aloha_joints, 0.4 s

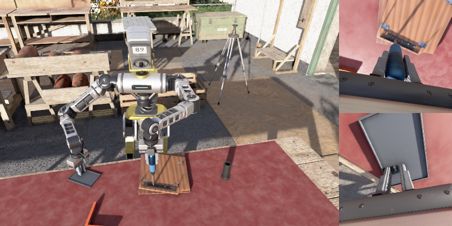R joints 43 51 -49 91 -117 91 -35, 456 -317 19, 0 0 -100, 90 -44 0, 20. L joints 94 15 -91 62 -86 92 -132, 552 85 189, -1 1 -100, -2 100 1, 32. Torso joints 374. Base. Camera 1407 168 1005, -85 0 -53, 0 100 0
[1.642, 0.259, -1.589, 1.075, -1.510, 1.604, -2.302, 0.29, 0.753, 0.884, -0.861, 1.584, -2.049, 1.596, -0.606, 0.18, 0.374, 0.000, 0.000, 0.000]

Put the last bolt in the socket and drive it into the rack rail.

[1.643, 0.259, -1.589, 1.076, -1.510, 1.605, -2.301, 0.20, 0.753, 0.884, -0.861, 1.583, -2.049, 1.596, -0.606, 0.19, 0.374, 0.000, 0.000, 0.000]
